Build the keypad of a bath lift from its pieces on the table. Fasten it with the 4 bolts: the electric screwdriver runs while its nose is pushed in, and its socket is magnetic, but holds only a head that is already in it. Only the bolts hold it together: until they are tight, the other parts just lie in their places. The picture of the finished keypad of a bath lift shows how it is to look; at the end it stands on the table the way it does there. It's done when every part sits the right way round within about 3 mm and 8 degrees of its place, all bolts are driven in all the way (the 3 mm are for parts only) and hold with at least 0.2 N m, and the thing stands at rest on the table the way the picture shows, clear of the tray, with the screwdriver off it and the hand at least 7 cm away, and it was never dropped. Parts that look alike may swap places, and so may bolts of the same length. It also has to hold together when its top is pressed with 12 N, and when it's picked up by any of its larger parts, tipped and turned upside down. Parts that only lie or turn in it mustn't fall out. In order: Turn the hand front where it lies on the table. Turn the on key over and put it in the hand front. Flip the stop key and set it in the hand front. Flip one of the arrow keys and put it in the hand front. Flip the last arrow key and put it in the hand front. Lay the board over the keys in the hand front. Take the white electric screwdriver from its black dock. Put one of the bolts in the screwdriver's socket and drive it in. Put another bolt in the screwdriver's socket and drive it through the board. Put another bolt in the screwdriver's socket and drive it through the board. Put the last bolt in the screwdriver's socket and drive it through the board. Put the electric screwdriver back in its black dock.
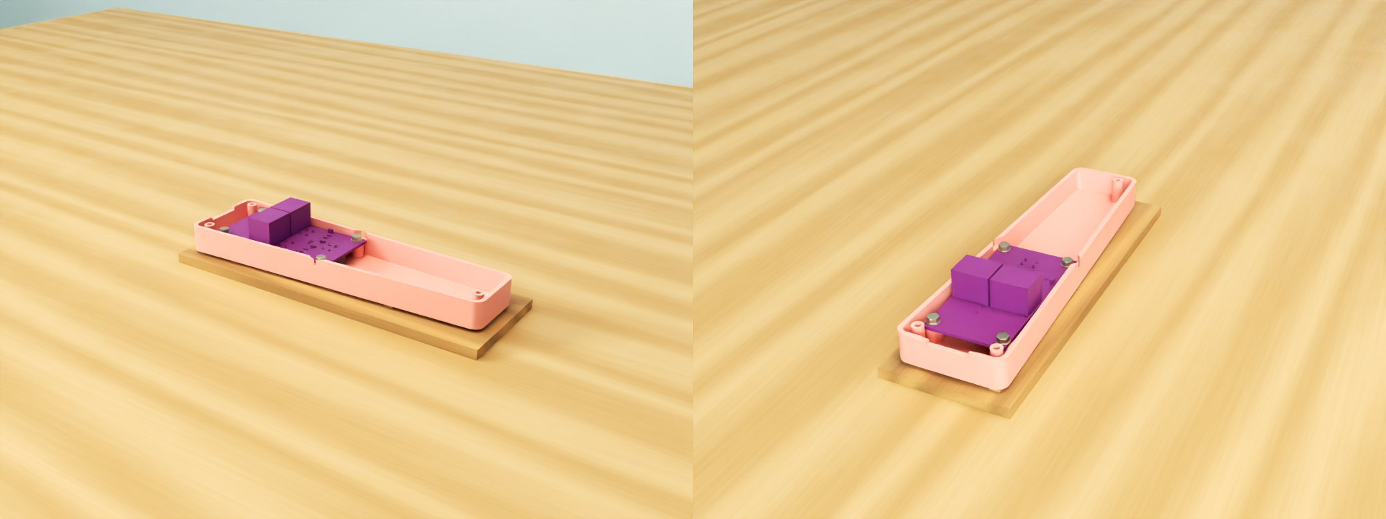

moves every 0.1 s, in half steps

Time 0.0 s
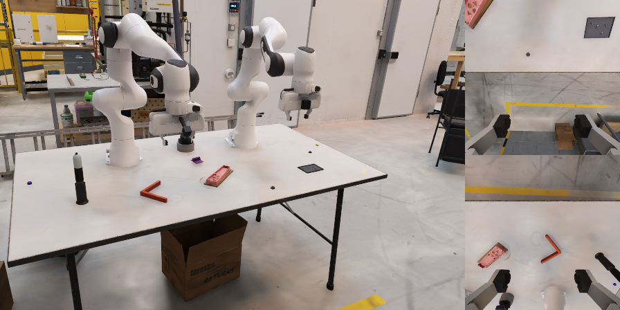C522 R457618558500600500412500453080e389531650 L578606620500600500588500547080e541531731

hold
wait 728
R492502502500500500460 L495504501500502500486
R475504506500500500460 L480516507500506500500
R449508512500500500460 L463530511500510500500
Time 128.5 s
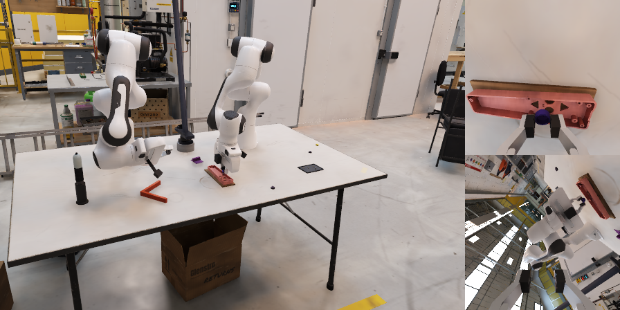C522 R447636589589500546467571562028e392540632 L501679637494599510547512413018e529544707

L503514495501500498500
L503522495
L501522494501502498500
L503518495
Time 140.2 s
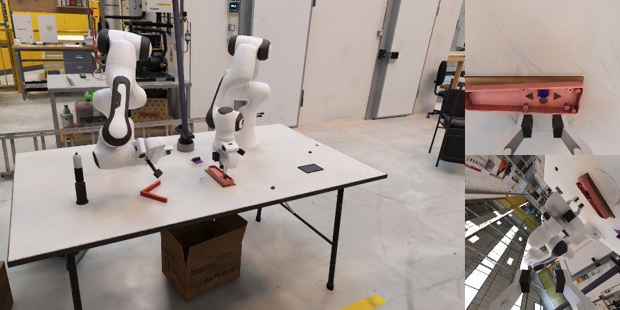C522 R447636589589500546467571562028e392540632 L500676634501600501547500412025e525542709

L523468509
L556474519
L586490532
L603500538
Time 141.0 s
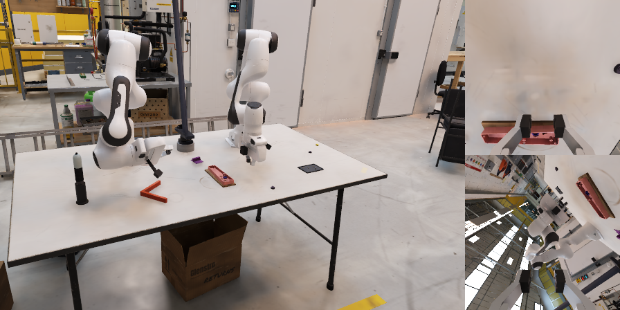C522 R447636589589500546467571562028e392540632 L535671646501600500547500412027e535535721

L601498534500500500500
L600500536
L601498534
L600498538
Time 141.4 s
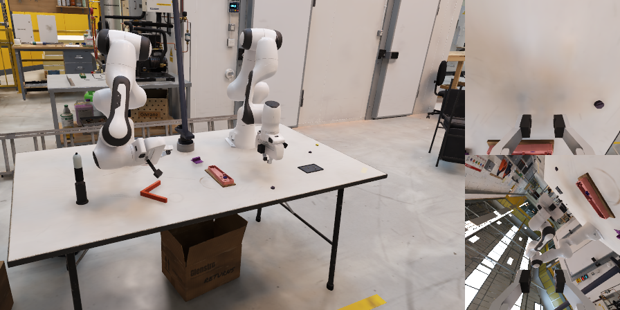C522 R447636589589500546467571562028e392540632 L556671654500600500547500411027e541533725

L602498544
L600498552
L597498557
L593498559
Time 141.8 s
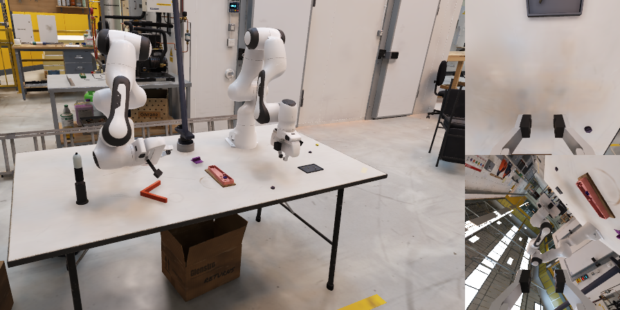C522 R447636589589500546467571562028e392540632 L577671665500600500546500411027e546532730

L591500563
L588500568
L584498570
L579498574
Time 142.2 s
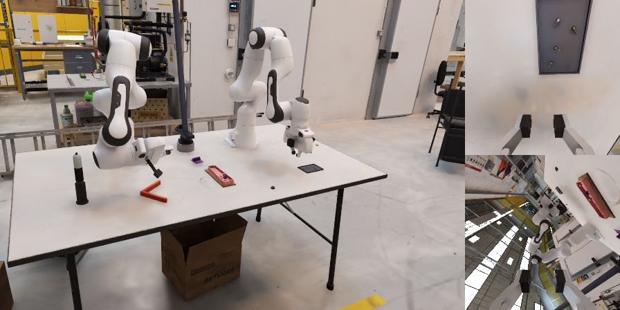C522 R447636589589500546467571562028e392540632 L595670679500600500546500411027e550531735

L574500579
L570498583500498500500
L565498587
L562498592
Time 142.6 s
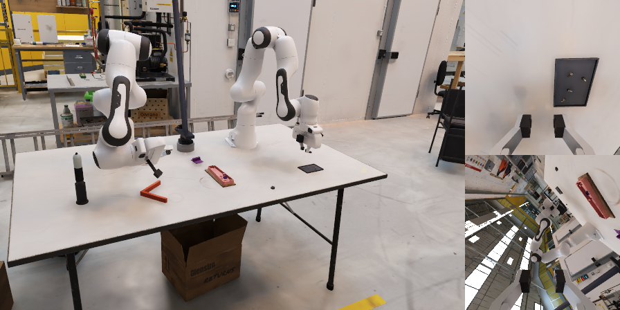C522 R447636589589500546467571562028e392540632 L609670697500600499547499412027e553531740

L555498595
L552496598
L549498598
L547498602
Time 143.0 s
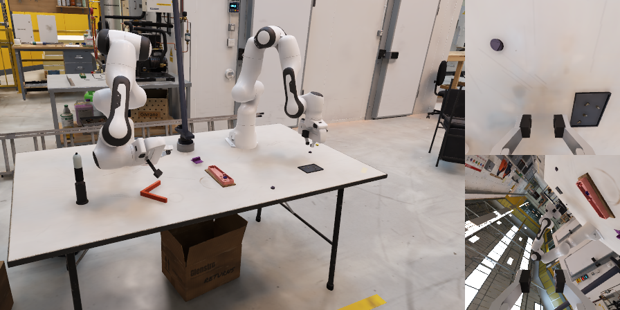C522 R447636589589500546467571562028e392540632 L620670717500600499547499412027e555530746

L541500603
L536500600
L534500599
L538498601
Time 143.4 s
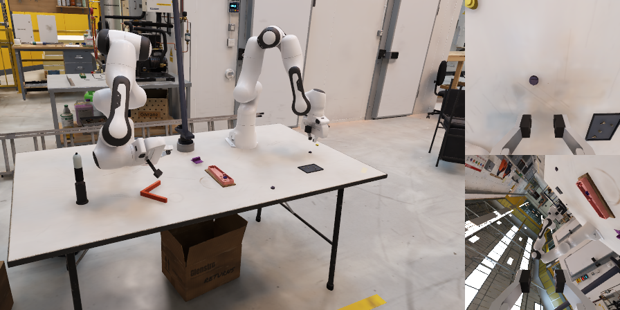C522 R447636589589500546467571562028e392540632 L628669739500600499547499412027e557530751

L541500600
L541500600
L542500599
L544502595
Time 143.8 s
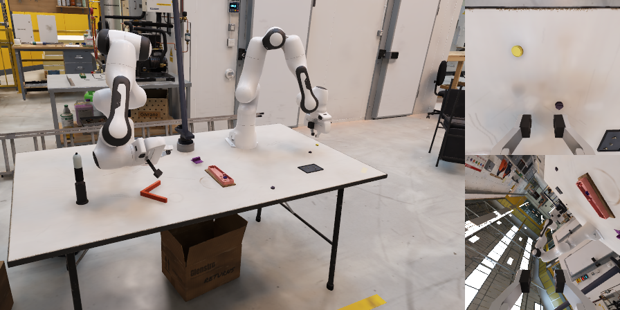C522 R447636589589500546467571562028e392540632 L636669760500600499547499412027e561531755

L543506585
L538514569
L537518552
L529518533e534520497
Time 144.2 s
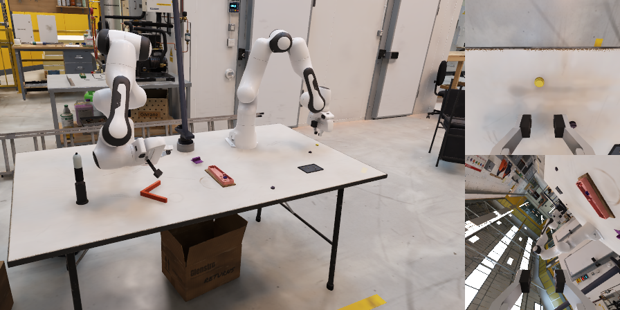C522 R447636589589500546467571562028e392540632 L644672773500600499547500412027e569535758

L520512521
L511506509
L502502504500500500500
hold
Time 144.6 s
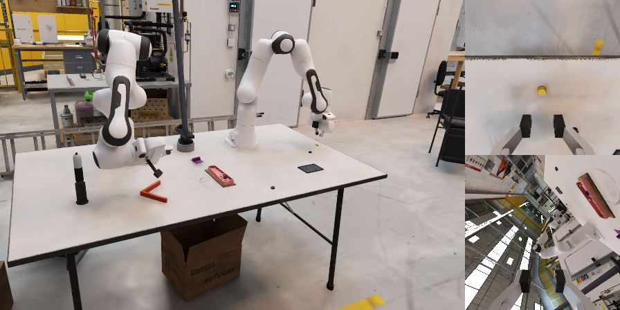C522 R447636589589500546467571562028e392540632 L646674775500600499547500412027e573537757

hold
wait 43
L500504500
L500522500
L497540501
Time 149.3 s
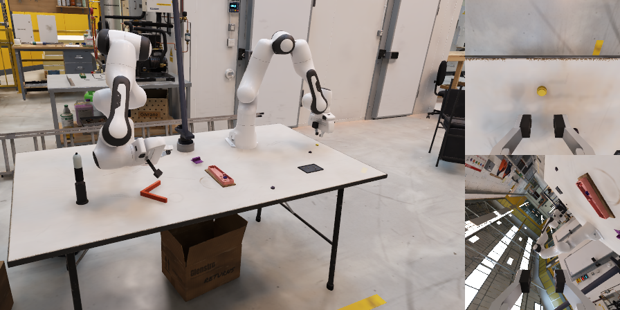C522 R447636589589500546467571562028e392540632 L646675775500600499547499412027e574537757

L496554500
L498556499
L498548499
L499534502
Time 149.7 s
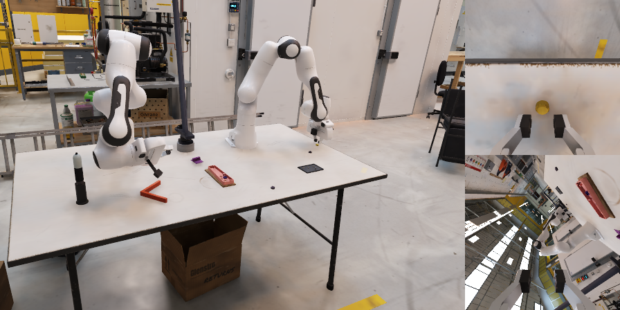C522 R447636589589500546467571562028e392540632 L645685775500600499547500412027e582543757

L502520501
L500514500
hold
hold
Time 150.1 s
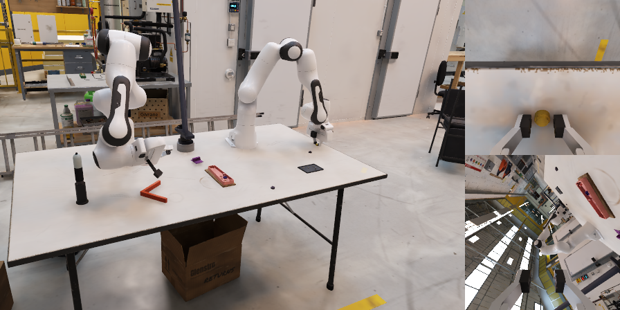C522 R447636589589500546467571562028e392540632 L645689775500600499547500412027e585546758

hold
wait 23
L500500500500500500473
hold
hold
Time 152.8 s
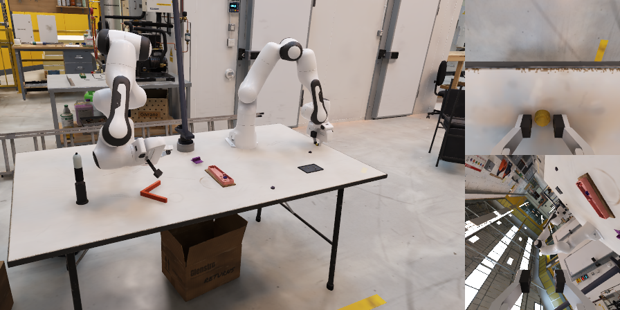C522 R447636589589500546467571562028e392540632 L645689775500600499547500412019e585545758

hold
hold
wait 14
R507500504497500498500 L500490500
R522500510490500494500 L498472499
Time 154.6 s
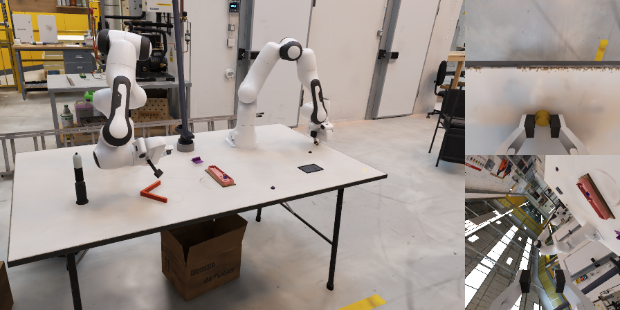C522 R448636590589500546468572561028e392540632 L645688775500600499547499412018e584545758

R542498523483500490500 L492448490499500502500
R560498533473500487500 L481428477497500505500
R573498541466500482500 L469418461497500510500
R583496544463500480500 L455424443495500513500
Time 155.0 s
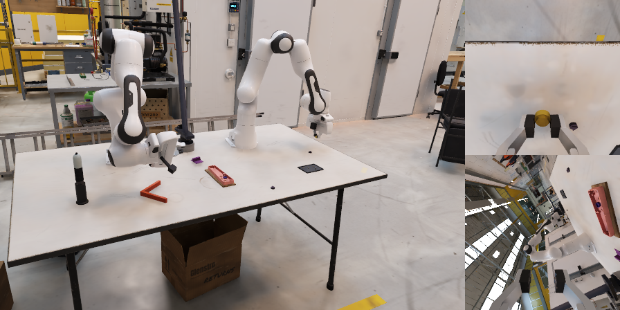C522 R461636597588499547477587545028e395539636 L641673769496600497547500412018e572536757

R586496546462500482500 L446444426493500517500
R585498545462500482500 L443466415491500520500
R580500542465502481500 L444482407489502523500
R575500537466502482500 L446486403487502522500
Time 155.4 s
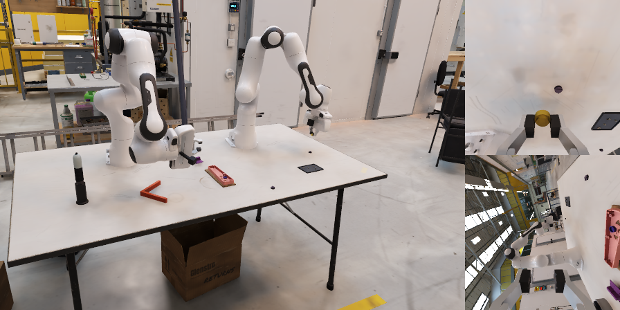C522 R478636606588499547490598519028e399538640 L629666752483598491547500412018e559530756

R569502533471502485500 L446486406488500521500
R557502529475500488500e525502517 L446484406490500522500
R543502525480500491500 L446484406489500523500
R532502517487502495500 L449482405487500522500
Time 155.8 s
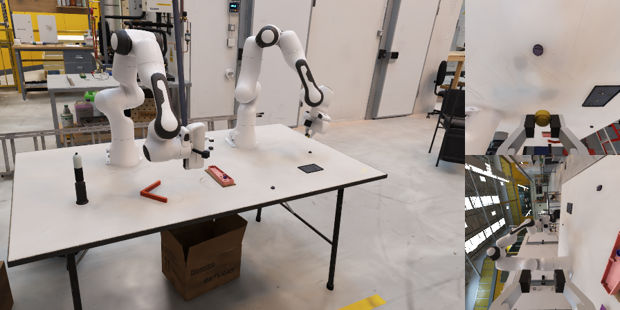C522 R489636612588500547499600502028e403538643 L618663732469594484547500412018e554529754

R520502509493502496500 L447482404488500521500
R509502505 L444482402488500521500
L441482403488500521500
L440482404487500522500
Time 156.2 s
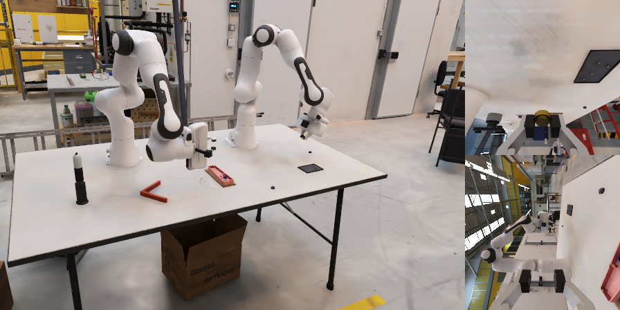C522 R491636613588500547500600500028e404539644 L607659712457587476547500412018e551528751

L439484406487500522500
L438486408489500523500
L434486410489500523500
L431484413488500521500
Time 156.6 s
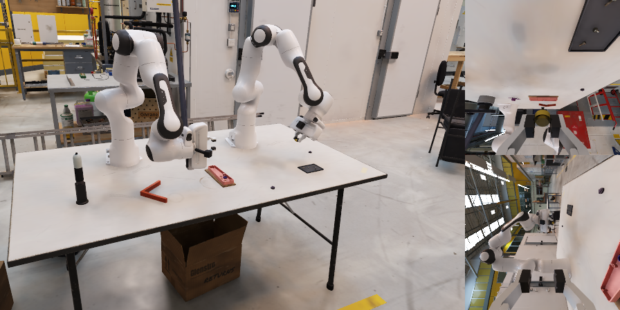C522 R491636613589500546500600500028e404539644 L594656694444577470547501412018e551528747

L429482416488500521500
L428480418487500522500
L427480420487500522500
L422480419487500522500
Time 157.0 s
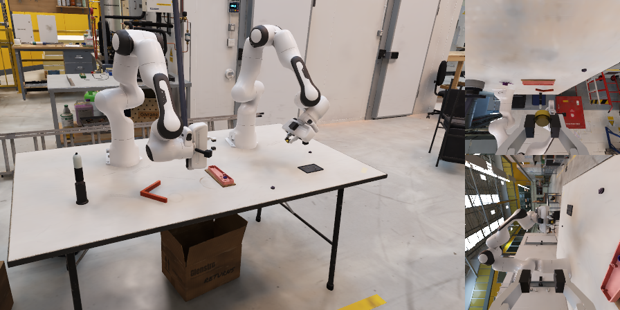C522 R491636613589500546500600500028e404539644 L579652677433565464547500412018e550529744

L418480422487500522500
L421482426490500522500
L422484428490500522500
L417484428487498522500
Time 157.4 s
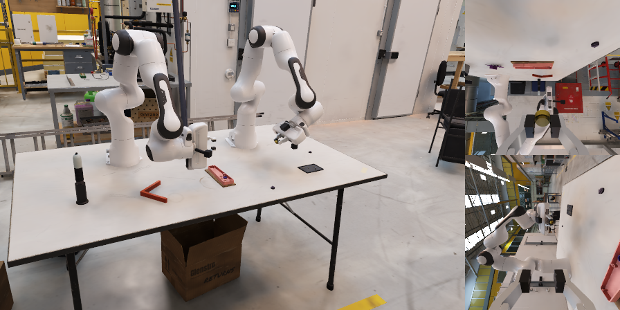C522 R491636613589500546500600500028e404539644 L562648662424552460547501412018e549530739

L413484430487498522500
L412480432488500521500
L412478437490500522500
L409478437490498522500
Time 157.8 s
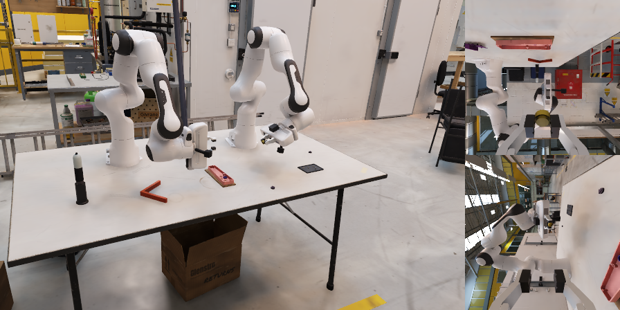C522 R491636613589500546500600500028e404539644 L544644648418537456547500412018e549531734

L409480437488498521500
L409482437488500521500
L412482437488500521500
L413482435490498522500
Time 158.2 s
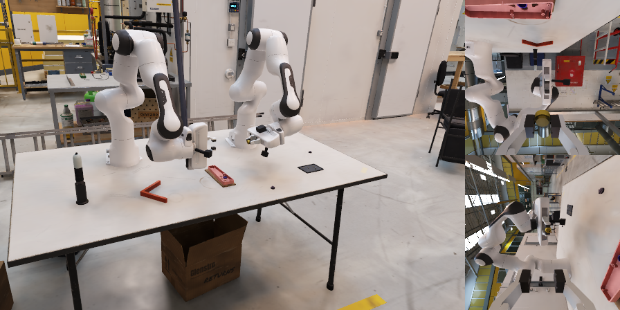C522 R491636613589500546500600500028e404539644 L528641637414523455547500411018e549533728

L415482436490498522500
L418484442491500520500
L424486451490500517500
L436488460491498516500
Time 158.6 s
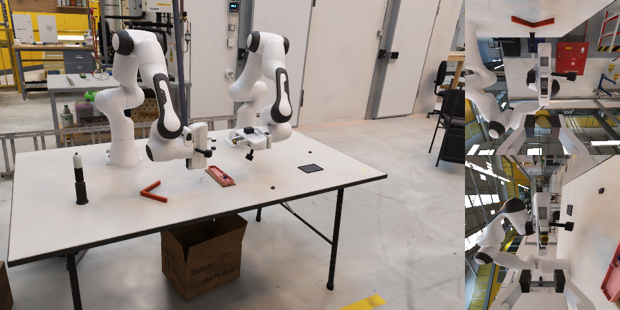C522 R491636613589500546500600500028e404538644 L510637624412506454546500411018e549538720

L448492467495498513500
L466496475497498510500
L479498485
hold
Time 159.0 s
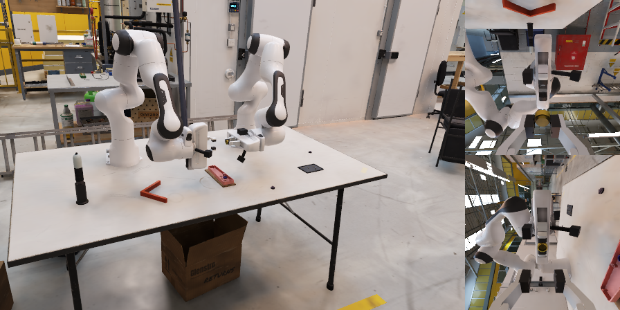C522 R491636613589500546500600500028e404539644 L503636619412500453547500412018e550540716

L497500498
hold
hold
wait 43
R510500503
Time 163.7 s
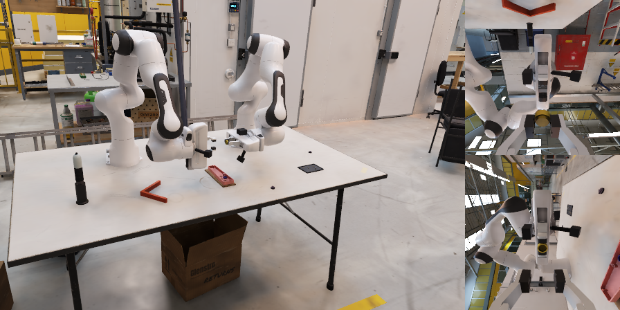C522 R491636613589500546500600500028e404539644 L503636619412500453547500412018e550541715

R523500511
R536500521
R540500523
R539500521
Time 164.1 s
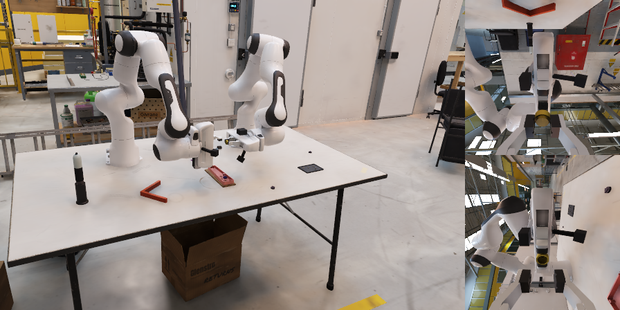C522 R498636617588499547500600500028e406539645 L503636619412500453547500412018e550540715

R530500516
R523498511
R517500507
R510500503
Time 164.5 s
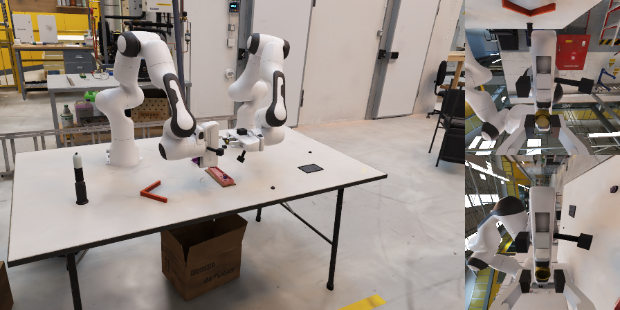C522 R503636619588500547500600500028e408540646 L503636619412500453547500412018e550540715

hold
R500500500
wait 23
R500500500500500500472
hold
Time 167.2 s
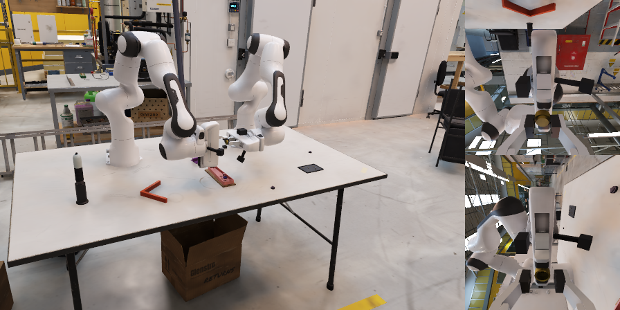C522 R503636619589500546500600500026e408540646 L503636619412500453547500412018e550540715

hold
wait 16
L501500498500500500515
L501500498500500500512
hold
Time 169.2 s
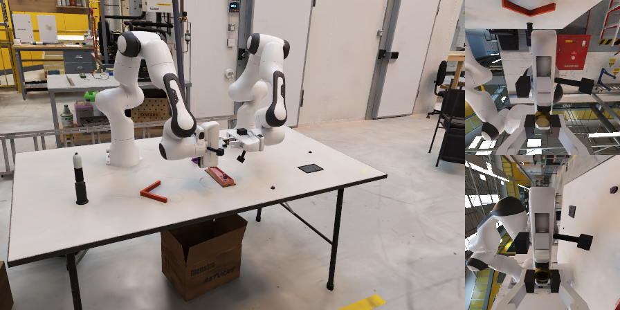C522 R503636619589500546500600500018e408540646 L503636619412500453547500412022e550541715

hold
hold
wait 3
L509500505
L523500511
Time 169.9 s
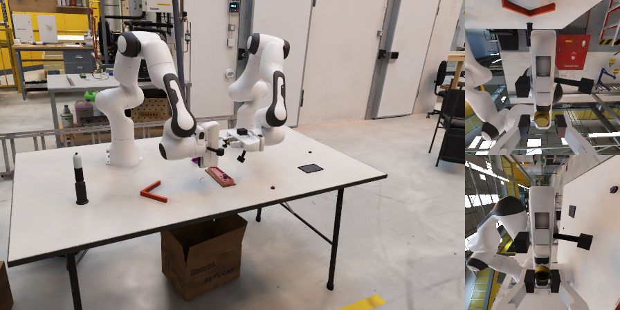C522 R503636619589500546500600500018e408540646 L503636619412500453547500412030e550540716

L541502522502500501500
L551504532503500502500
L558510543510500503500
L564516556518500506500
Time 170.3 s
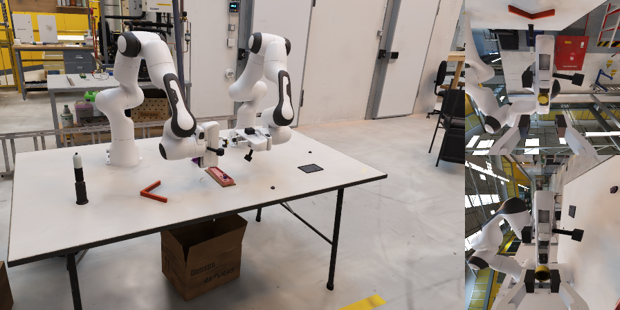C522 R503636619589499546500600500018e408540646 L513637626412501452548504412030e552539719

L570520567525498508500
L576520572529498510500
L576520575529498510500
L575522577529500510500
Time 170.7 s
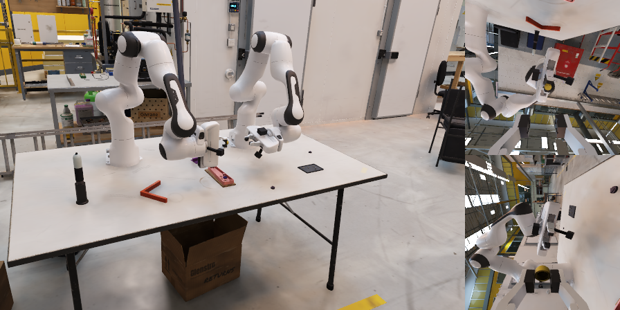C522 R503636619589499546500600500018e408540646 L529641640413505451549524416030e555536725

L573522578530500508500
L574522576530498508500
R491500495 L575520574529498506500
R477500489 L576524575528498503500
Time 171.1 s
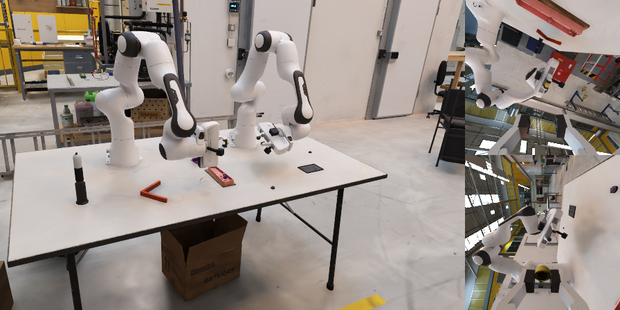C522 R503636619589500547500600500018e408540646 L544646656414510451548544424030e558535731

R465504481492498502500 L576524575529498498500
R459512483480492507500 L574524576528498496500
R469522493465486512500 L574522576528496491500
R488532509453482517500 L574522576529496487500
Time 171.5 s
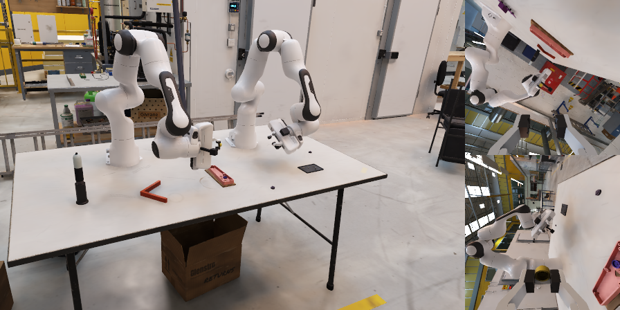C522 R496638616587507549498600490018e405538646 L557650670415520451551556434030e560534736

R503536523448480518500 L575522577529496482500
R506538525445480519500 L574524579528496480500
R506538522445478519500 L574524579529496475500
R506538522447476520500 L575524577529496471500
